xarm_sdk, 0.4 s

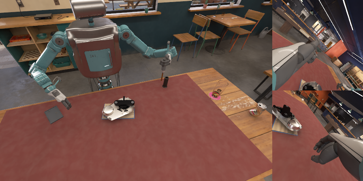R 458 -270 157, 9 10 -99, 83 53 14, 20, tips 15 29 125, 24 64 125, 6 65 125. L 426 381 369, 10 -100 0, -100 -10 0, 0, tips 66 -95 80, 22 -47 80, 5 -47 79. Base. Camera 1105 17 850, -67 21 -71, 29 96 1
right.set_servo_cartesian([457.6, -270.5, 157.2, 172.2, -2.0, 122.9])
right.set_gripper_position(181)
right.move_thumb(14.9, 29.2, 124.6)
right.move_index(23.8, 64.3, 125.2)
right.move_middle(6.2, 64.9, 125.2)
left.set_servo_cartesian([426.2, 381.0, 368.5, -24.1, -89.8, 119.5])
left.set_gripper_position(0)
left.move_thumb(65.9, -94.7, 79.6)
left.move_index(21.7, -47.1, 79.6)
left.move_middle(4.7, -46.9, 78.9)
base.move(0.0, 0.0, 0.0)

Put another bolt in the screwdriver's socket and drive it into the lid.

right.set_servo_cartesian([457.3, -270.5, 157.1, 172.2, -2.0, 122.9])
right.set_gripper_position(182)
right.move_thumb(14.8, 29.3, 124.6)
right.move_index(23.4, 64.0, 125.1)
right.move_middle(6.2, 64.7, 125.1)
left.set_servo_cartesian([426.3, 381.0, 368.8, -123.4, -89.8, 218.9])
left.move_thumb(64.1, -95.6, 79.8)
left.move_index(22.6, -46.3, 74.7)
left.move_middle(4.8, -46.1, 74.0)
base.move(-0.1, 0.2, 0.0)
